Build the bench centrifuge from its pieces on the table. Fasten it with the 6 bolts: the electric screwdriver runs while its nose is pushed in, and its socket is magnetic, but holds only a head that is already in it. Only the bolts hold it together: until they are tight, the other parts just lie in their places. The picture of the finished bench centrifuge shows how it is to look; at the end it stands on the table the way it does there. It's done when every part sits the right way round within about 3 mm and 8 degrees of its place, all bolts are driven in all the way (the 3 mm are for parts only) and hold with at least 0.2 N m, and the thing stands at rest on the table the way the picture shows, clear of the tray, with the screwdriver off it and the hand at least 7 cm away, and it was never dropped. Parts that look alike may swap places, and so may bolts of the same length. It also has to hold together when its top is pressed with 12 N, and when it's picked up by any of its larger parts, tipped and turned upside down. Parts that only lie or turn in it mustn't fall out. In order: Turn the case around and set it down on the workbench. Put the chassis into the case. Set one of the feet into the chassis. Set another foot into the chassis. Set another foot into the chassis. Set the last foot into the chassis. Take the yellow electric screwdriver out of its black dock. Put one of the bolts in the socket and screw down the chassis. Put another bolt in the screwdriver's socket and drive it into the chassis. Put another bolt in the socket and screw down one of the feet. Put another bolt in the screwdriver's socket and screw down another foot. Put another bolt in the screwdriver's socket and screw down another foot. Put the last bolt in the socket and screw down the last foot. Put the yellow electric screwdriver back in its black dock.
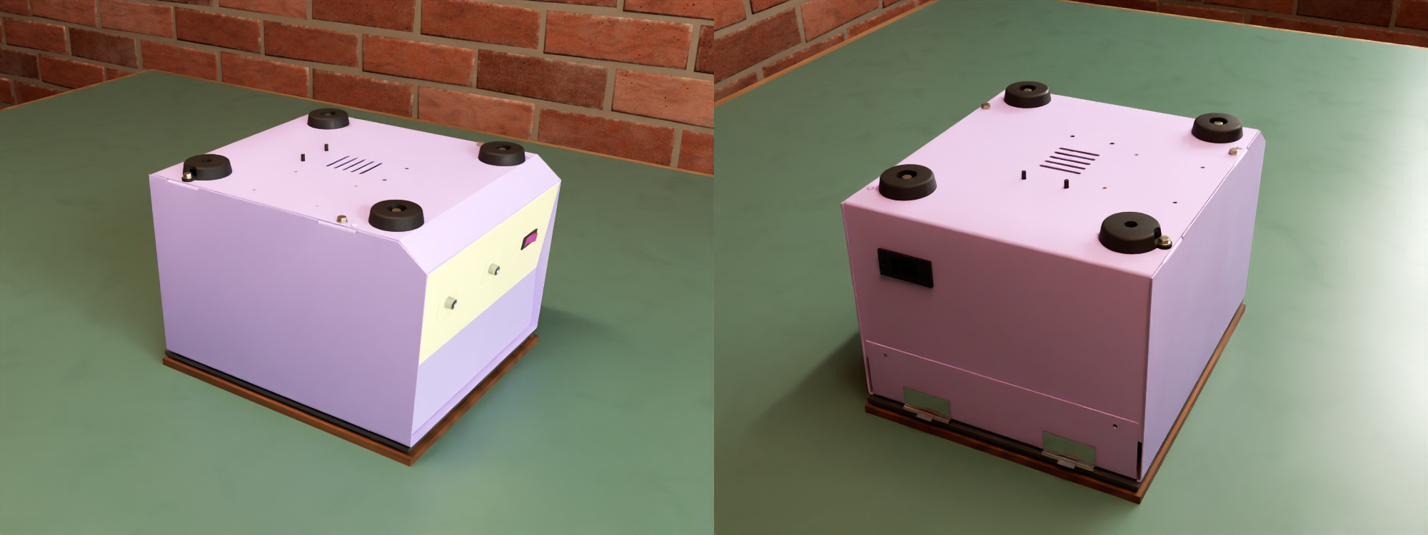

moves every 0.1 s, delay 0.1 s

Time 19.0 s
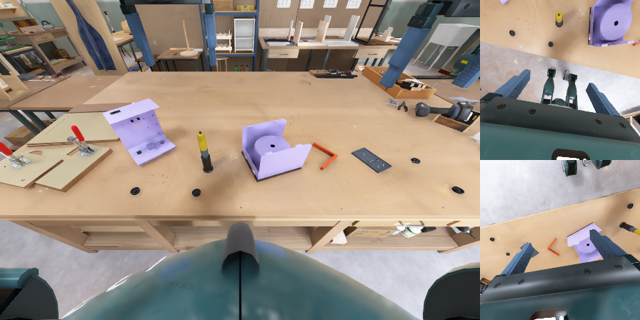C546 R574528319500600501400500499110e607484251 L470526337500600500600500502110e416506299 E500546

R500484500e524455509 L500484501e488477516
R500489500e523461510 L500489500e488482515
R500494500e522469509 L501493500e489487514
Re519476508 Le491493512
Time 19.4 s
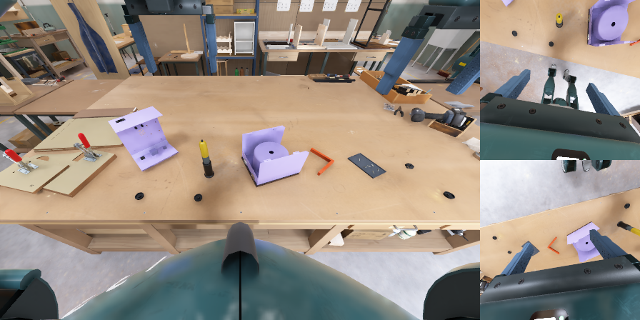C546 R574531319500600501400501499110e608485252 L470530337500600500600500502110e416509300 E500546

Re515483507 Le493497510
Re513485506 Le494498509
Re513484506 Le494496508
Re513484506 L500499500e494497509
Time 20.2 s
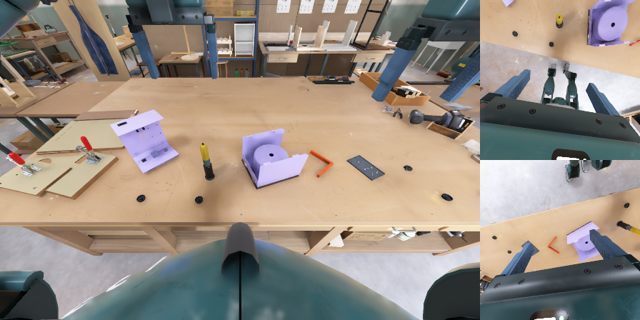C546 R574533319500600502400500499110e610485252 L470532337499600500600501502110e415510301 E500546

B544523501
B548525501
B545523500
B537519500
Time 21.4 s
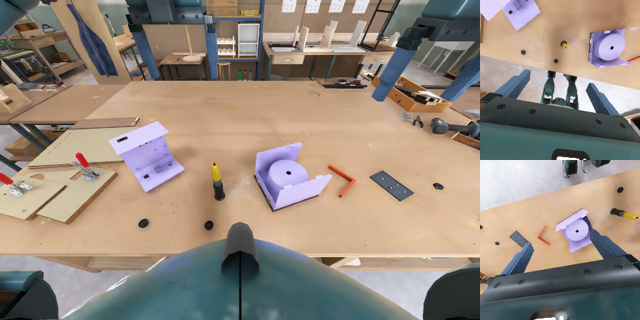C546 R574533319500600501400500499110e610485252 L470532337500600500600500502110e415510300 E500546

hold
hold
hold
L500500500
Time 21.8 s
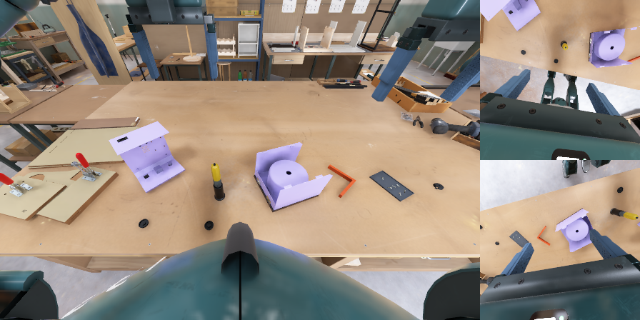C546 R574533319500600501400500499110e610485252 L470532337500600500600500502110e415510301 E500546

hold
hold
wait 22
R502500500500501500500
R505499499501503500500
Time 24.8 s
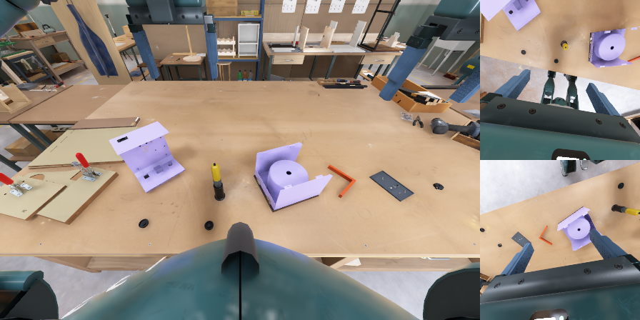C546 R578533318499600503400499505110e612487250 L470532337499600500600501502110e415510301 E500546

R522500494503511503500
R524502493503512504500
R525503491503512505500e515517481
R524505491502513505500
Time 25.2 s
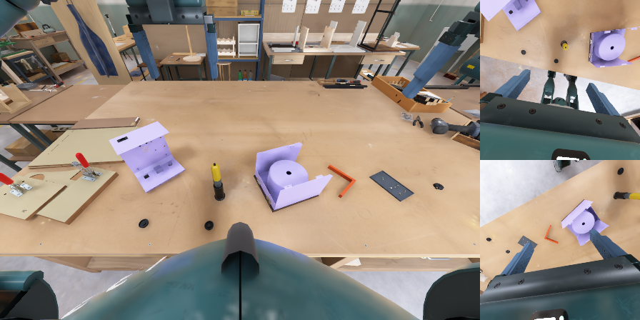C546 R587533316495600508402494521110e618493243 L470532337500600500600500502110e415510301 E500546

R523508491502514506500
R522512492502514507500
R520515493502514508500
R517517494501513509500
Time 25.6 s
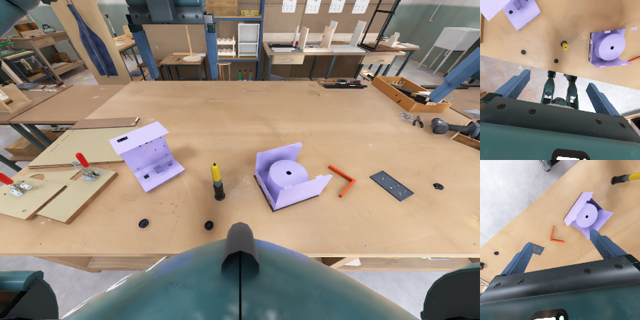C546 R598536312488598513409483539110e626503235 L470532337500600500600500502110e415510301 E500546

R511520497500512510500
R505522500500511510500
R499523503499509510500e511541505
R492523507499508509500e509542512
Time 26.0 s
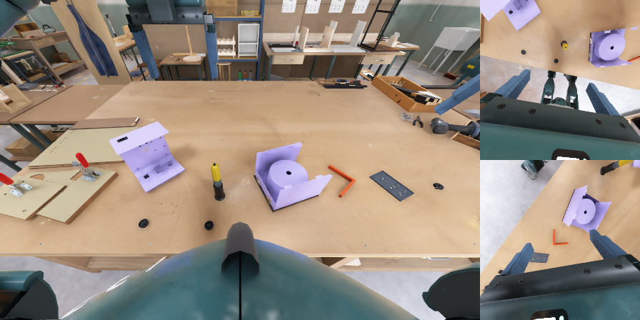C546 R603545310476596517422470555110e632520233 L470532337500600500600500502110e415510301 E500546

R484523511498506509500e506542519
R477521515498504508500
R472521518497503508500e499536530
R468522520496504507500e496523529
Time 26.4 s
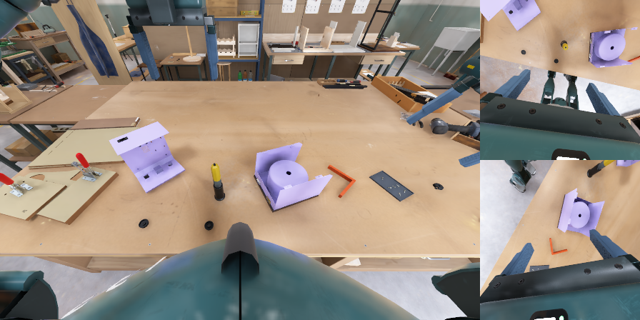C546 R597555315465592518432462562110e635539241 L470532337499600500600501502110e415510301 E500546

R466524520494504506500e495515527
R468526519493505505500e494513527
R469527519493505504500e494508524
R470527516493505503500e493505523
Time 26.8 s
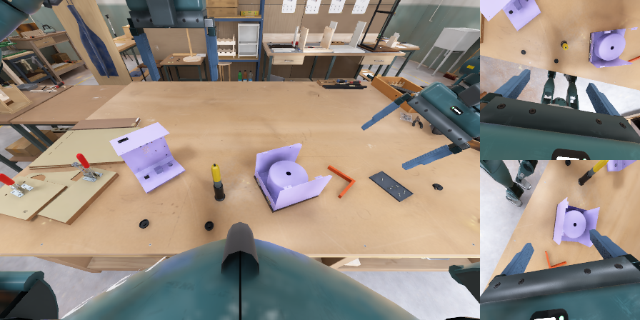C546 R583566323458590512439462569110e633548253 L470533337499600500600501502110e415510301 E500546

R469526513493504502500e493502523
R469526512493504500500e492499523
R470525510493504498500e491497524
R471525508493504497500e490494523
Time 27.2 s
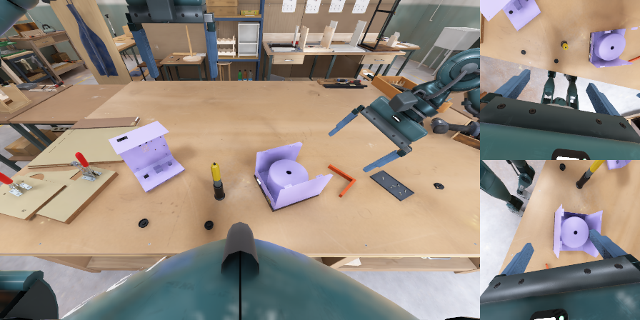C546 R569576329456590505445469577110e629548264 L470532337499600500600501502110e415510301 E500546

R474525506494504496500e490494522
R477523506495504495500e490491521
R481523505496504494500e490490520
R484521504496504494500e490488518
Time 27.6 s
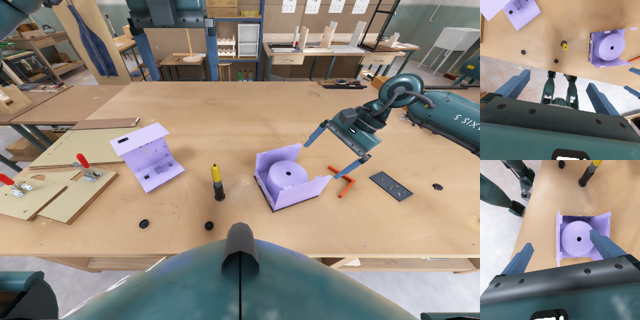C546 R558588332462593499448479583110e625546274 L470533337499600500600501502110e415510301 E500546

R488520502497504493500e490487517
R492520502498504492500e490485516
R496519502498504491500e490485514
R499516503499504492500e490484513 Le500501500
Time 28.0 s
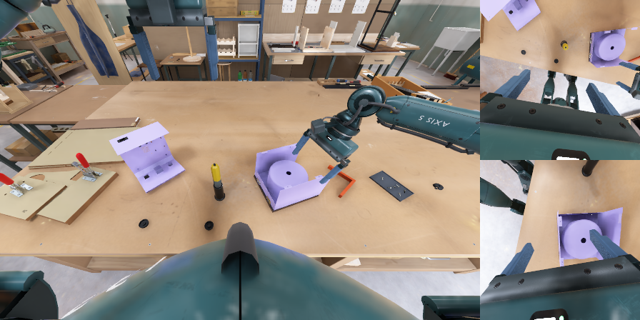C546 R553596333472596496451489587110e620540281 L470532337499600500600501502110e415510301 E500546

R501516503500504492500e490485511
R504514503500504492500e491486509
R507511503500504492500e491484508
R508510502500504492500e492485507
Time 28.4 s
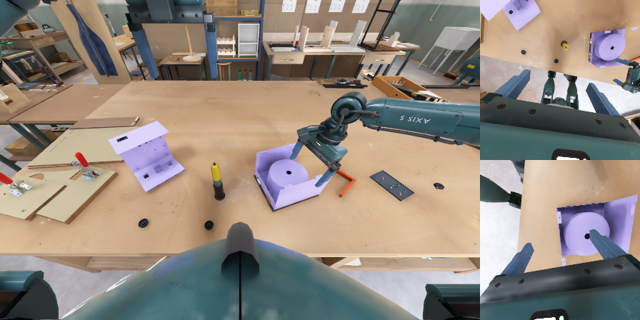C546 R553602334484599497455496589110e616533286 L470532337499600500600501502110e415510301 E500546

R508509502501504493500e493488506
R509507503501503494500e494488504
R510507503501503494500e494489503
R509504503501503495500
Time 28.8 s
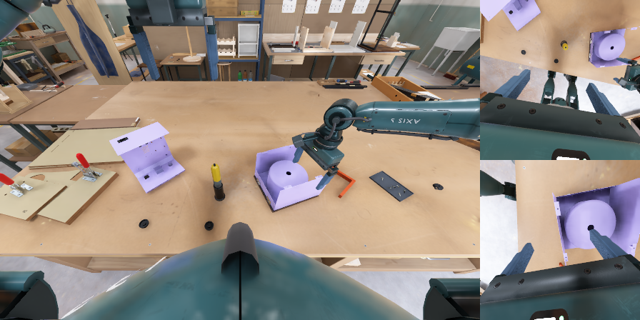C546 R557607335494600498460499592110e613528289 L470532337499600500600501502110e415510301 E500546

R507503502501502496500e496492502
R506502501501502497500
R504502501501502497500
R503501501
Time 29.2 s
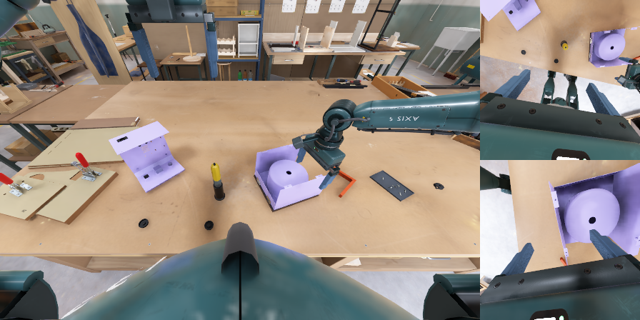C546 R560607336500600500464500593110e611524289 L470532337499600500600501502110e415510301 E500546

hold
hold
hold
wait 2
R500500500500500500460
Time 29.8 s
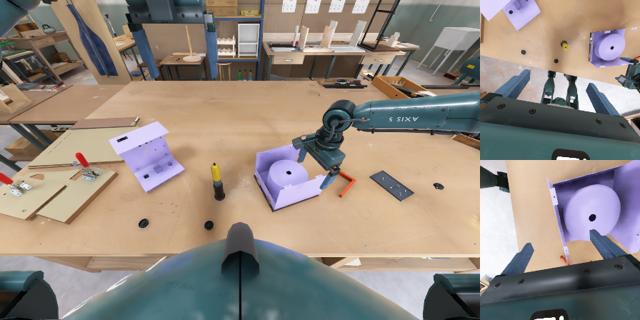C546 R561608336502600500465500593110e611524289 L470532337499600500600501502110e415510301 E500546

R500500500500500500460
R500500500500500500460
R500500500500500500460
R500500500500500500460
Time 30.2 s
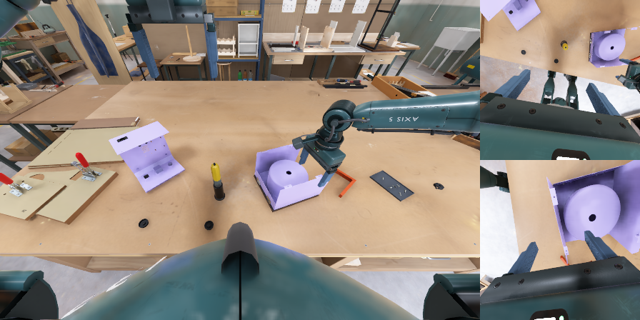C546 R561608336502600500465500593087e611524289 L470532337499600500600501502110e415510301 E500546

R500500500500500500460
R500500500500500500460
R500500500500500500462
hold
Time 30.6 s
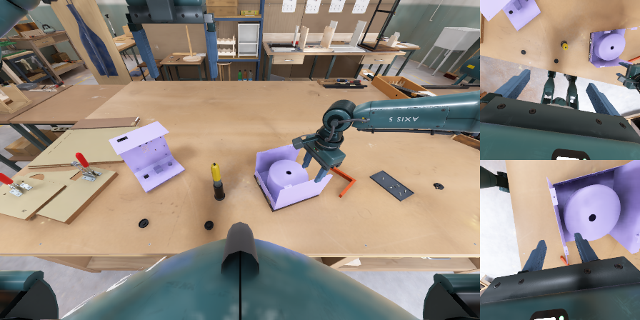C546 R561608336502600500465500593051e611524289 L470532337499600500600501502110e415510301 E500546

hold
hold
hold
hold
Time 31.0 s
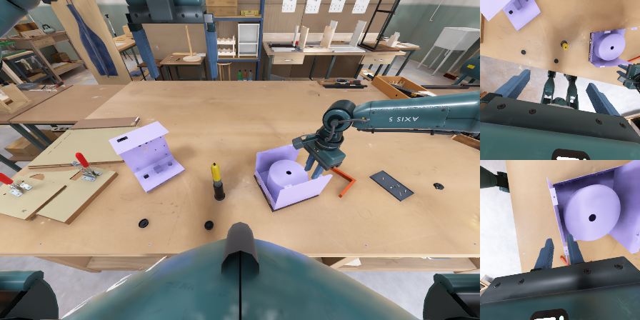C546 R561608336502600500465500593026e611524289 L470532337499600500600501502110e415510301 E500546

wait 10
R500503500e498498502
R500510499
R500519500500500500503
R501529501500501500500e499521505
R501534501500501500486
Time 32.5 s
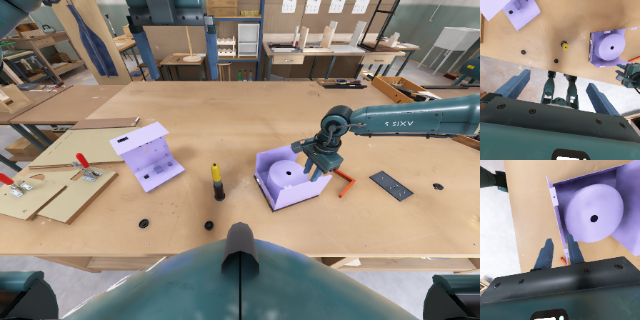C546 R561612336502600500464500593030e610526291 L470532337499600500600501502110e415510301 E500546

R501535499
R500533499500500500490
R500528499
R500521500
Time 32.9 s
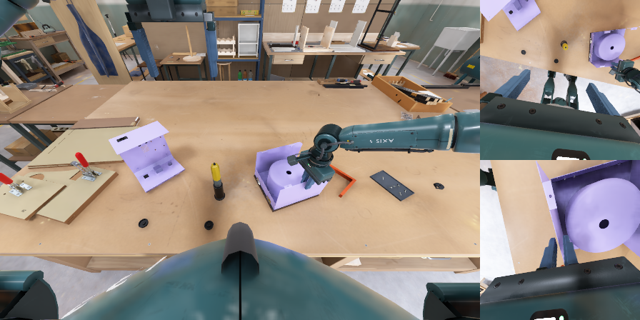C546 R561626336502600500465501594013e609534293 L470531337499600500600501502110e415510301 E500546

R500514500
R500507500
R500503500
hold
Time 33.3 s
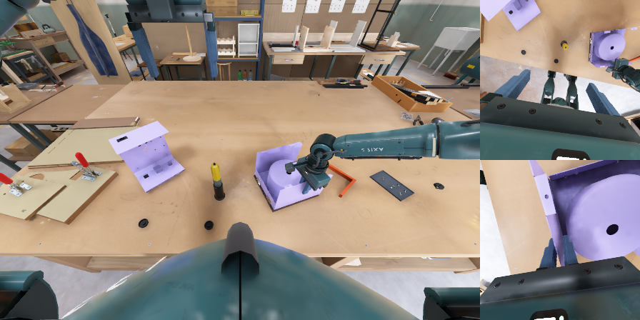C546 R561633336502600500465501594013e607537295 L470531337499600500600501502110e415510301 E500546

hold
R500500500500500500487
hold
hold
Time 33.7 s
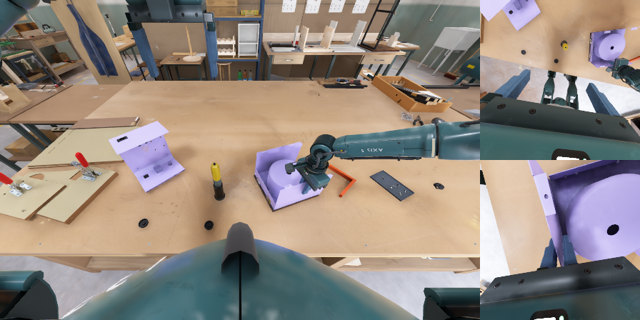C546 R561633336502600500465501594007e607537295 L470531337499600500600501502110e415510301 E500546

hold
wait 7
R500495500
R500488500
R498482499500503500500
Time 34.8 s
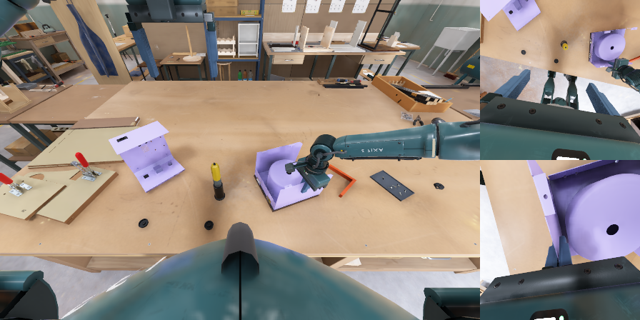C546 R561633336502600500466501594001e607537294 L470531337499600500600501502110e415510301 E500546

R494478499501506500500
R489475499503510501500
R486481497504515501500
R485488496505517501500
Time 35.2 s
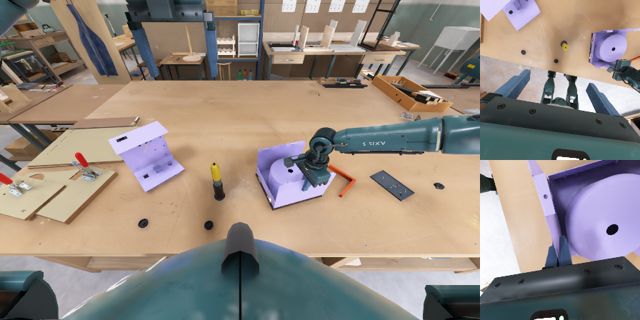C546 R559627334503600496474505596001e607534294 L470531337499600500600501502110e415510300 E500546

R486492497504517501500
R485492498505517502500
R485493498506517502500
R484494498507517501500e494496505
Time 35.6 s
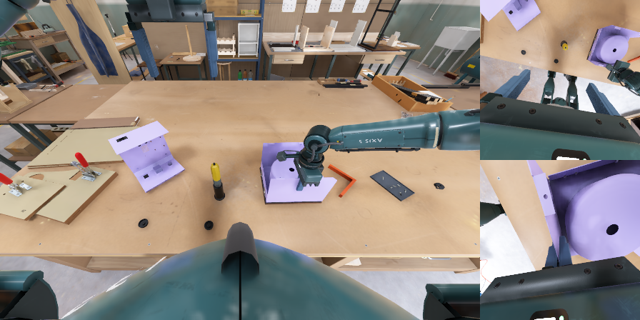C546 R553624331503600496501504600001e605534296 L470531337499600500600501502110e415510300 E500546

R485494499506516501500
R486495500505516501500
R487497500504517500500
R487496502505517499500e488498508
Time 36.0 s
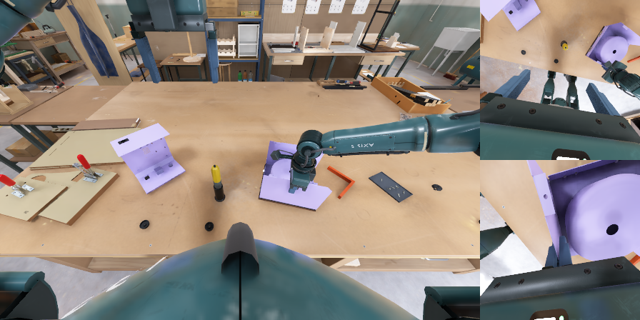C546 R547626330501600498526502596001e603536298 L470534337499600500600501502110e414511301 E500546

R488496504505517499500 Le502503499
R488495504505517499500e488498507
R489495504504517499500
R490494507505517499500
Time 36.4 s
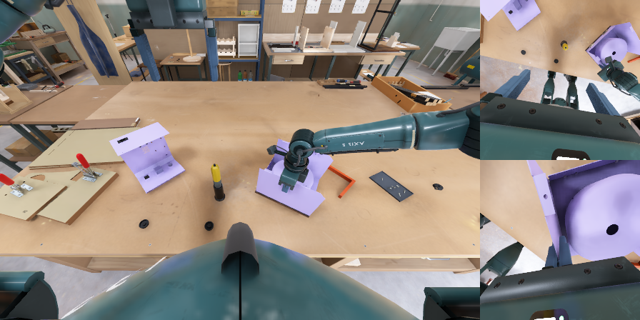C546 R541626330500600498551502586001e599536300 L470533337499600500600501502110e415511301 E500546

R491497506504517498500e487499507
R491496506504517497500
R492495507504517497500
R493494508504517497500e488497506
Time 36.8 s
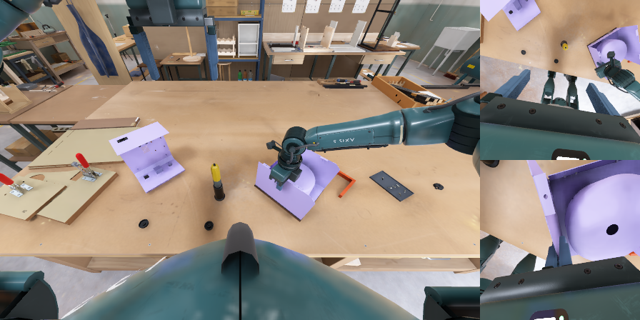C546 R536625332500600498572502569001e595535303 L470532337499600500600501502110e415510300 E500546

R493495509504517497500e487498506
R494495509503517497500e488497506
R496495510503517496500e488497506
R497495509503517496500e488496506
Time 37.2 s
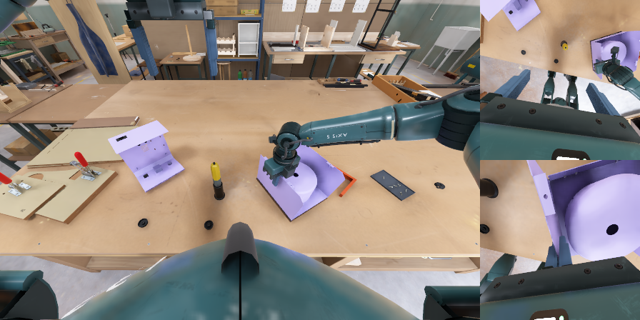C546 R532624336499600499588501547001e592535304 L470531337499600500600501502110e415509300 E500546

R498497509503517496500e489498505
R498495511502517496500e490497504
R499495511502517496500e490497504
R501494511502517496500e491495504
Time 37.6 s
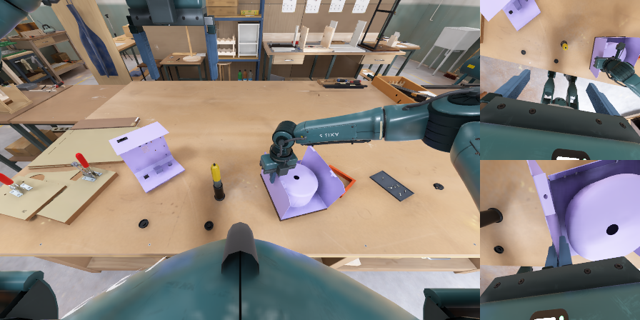C546 R530625340499600499597501522001e589536306 L470532337499600500600501502110e415510300 E500546

R501495510501517496500e491495504
R503496509501517495500e491496503 Le500501500
R504497509501518495500e492497503
R505495510501518495500e494497502
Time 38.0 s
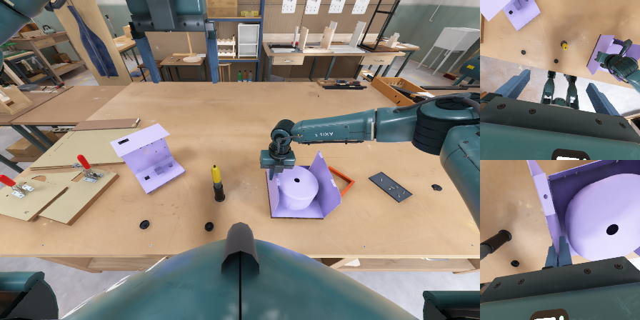C546 R530626345499600500600501496001e587538307 L470534337499600500600501502110e414511301 E500546

R505494510500517496500e494495502
R507497508499517495500e494497502 Le501504499
R508498509499517495500e495497502
R509498508499517495500e496498501 Le502503499
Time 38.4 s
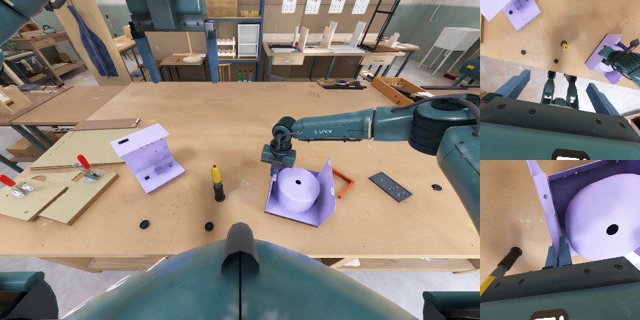C546 R532626349499600500595501469001e586539307 L470533337499600500600501502110e414511301 E500546

R509496508499517496500e497495501
R509501504498516495500e497499501 Le501503499
R509500505499515495500e497497501
R507507502498510495500e496502502 Le501504500
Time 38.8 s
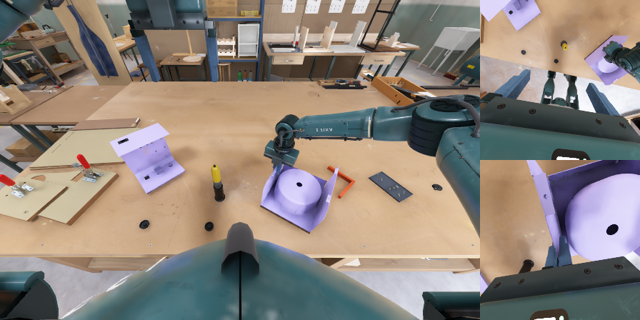C546 R535627353498600500584502445001e586540307 L470533337500600500600500502110e414511300 E500546

R504508502498505496500e494503502
R502511499497501496500e493505503
R500506499e493502503
R501502499497500496500e494500502
